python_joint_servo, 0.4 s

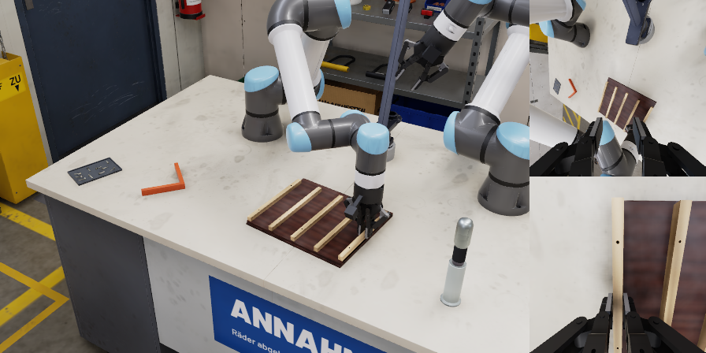R joints 45 36 88 124 90 -130, 444 150 46, 0 0 -100, -10 -100 0, 12. L joints 11 -49 120 85 63 -150, 209 143 386, 13 -48 -87, -23 84 -50, 42. Camera 1658 631 1026, -71 -46 -54, -54 84 -2
right.servo_j([0.782, 0.631, 1.536, 2.163, 1.574, -2.264])
right.gripper.move(0.012)
left.servo_j([0.200, -0.855, 2.095, 1.492, 1.108, -2.619])
left.gripper.move(0.042)

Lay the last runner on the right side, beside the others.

right.servo_j([0.781, 0.642, 1.541, 2.181, 1.574, -2.265])
right.gripper.move(0.000)
